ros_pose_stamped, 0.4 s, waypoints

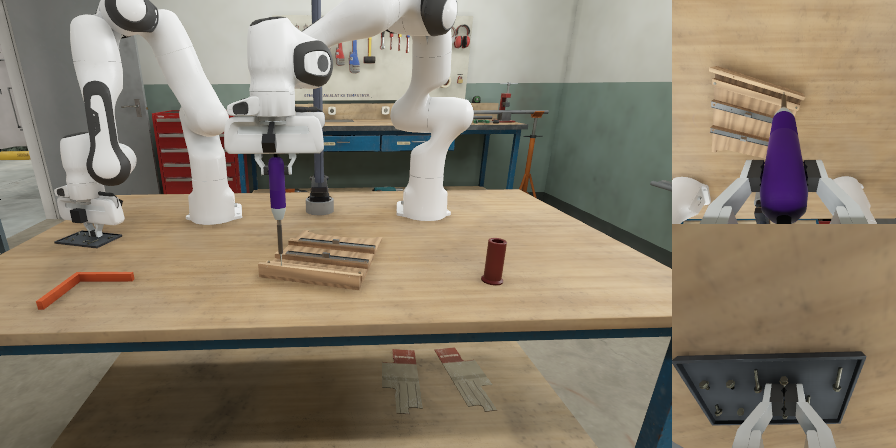R 232 -661 780, 2 -1 -100, 32 95 0, 2. L 518 -88 1020, 0 0 -100, 0 -100 0, 34. Camera 1343 5 1186, -94 4 -33, 4 100 0
right_pose: {position: {x: 0.2324, y: -0.6613, z: 0.7798}, orientation: {x: 0.161, y: 0.987, z: -0.003, w: 0.010}}
right_gripper: {position: 0.0016}
left_pose: {position: {x: 0.5181, y: -0.0880, z: 1.0199}, orientation: {x: 1.000, y: -0.001, z: 0.001, w: 0.001}}
left_gripper: {position: 0.0336}

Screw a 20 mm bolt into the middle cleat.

right_pose: {position: {x: 0.2510, y: -0.6405, z: 0.8098}, orientation: {x: 0.199, y: 0.980, z: 0.022, w: 0.007}}
right_gripper: {position: 0.0000}
left_pose: {position: {x: 0.5180, y: -0.0880, z: 1.0060}, orientation: {x: 1.000, y: -0.001, z: 0.001, w: 0.001}}
left_gripper: {position: 0.0001}
